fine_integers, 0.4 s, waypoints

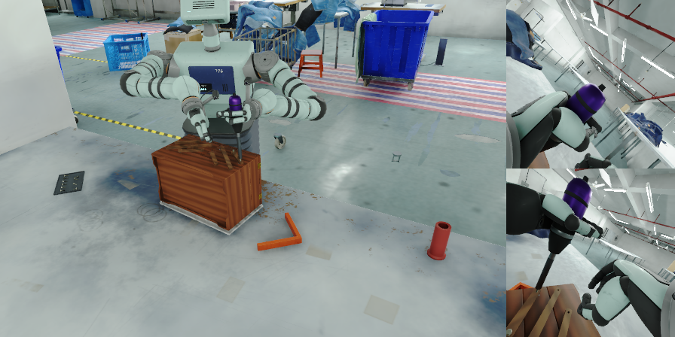R 683 119 265, 24 40 -88, 94 13 32, 4, tips 15 27 90, 15 52 92, 5 36 62. L 702 157 358, 51 -86 7, -86 -51 -1, 0, tips 10 -33 99, 16 -30 100, 5 -36 69. Base. Camera 1683 390 750, -86 -13 -49, -13 99 -4
68342,11881,26518,-18893,-23090,-7356,402,1505,2720,9048,1516,5153,9185,511,3611,6218,70204,15682,35834,15237,-8853,16411,0,979,-3270,9875,1640,-2996,9975,476,-3629,6913,0,0,0

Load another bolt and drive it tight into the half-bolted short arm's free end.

68321,11880,26541,-18894,-23093,-7357,384,1509,2791,9000,1515,5132,9182,510,3620,6237,70161,15691,36242,15281,-8881,16386,0,2581,-5388,8765,2223,-777,8139,506,-3628,6199,1,-13,1
